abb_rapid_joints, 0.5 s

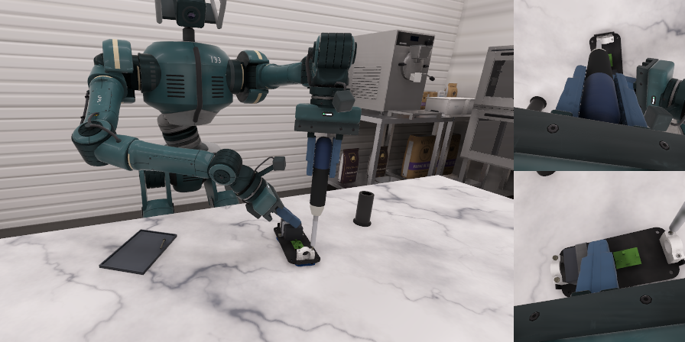R joints 59 11 -76 71 -100 40 -27, 535 127 57, 20 74 -64, 96 -26 0, 0. L joints 94 12 -88 47 -89 93 -1, 619 121 210, 2 -1 -100, -58 -81 0, 31. Torso joints 356. Base. Camera 1051 -213 373, -86 40 -31, 41 91 4
T_ROB_R: MoveAbsJ [59.4,11.3,-76.4,71.5,-99.9,39.9,-27.2], vmax, fine, tool0;
T_ROB_R: g_MoveTo 0.0;
T_ROB_L: MoveAbsJ [94.2,12.4,-88.5,46.5,-88.7,93.0,-1.2], vmax, fine, tool0;
T_ROB_L: g_MoveTo 30.6;
Set_torso [355.6];
Set_base [0.0,0.0,0.0];

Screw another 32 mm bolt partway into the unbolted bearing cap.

T_ROB_R: MoveAbsJ [59.4,11.4,-76.4,71.5,-99.9,39.9,-27.2], vmax, fine, tool0;
T_ROB_L: MoveAbsJ [94.0,12.3,-88.5,46.4,-88.8,92.8,-1.2], vmax, fine, tool0;
T_ROB_L: g_MoveTo 0.6;
Set_base [0.0,0.1,0.0];
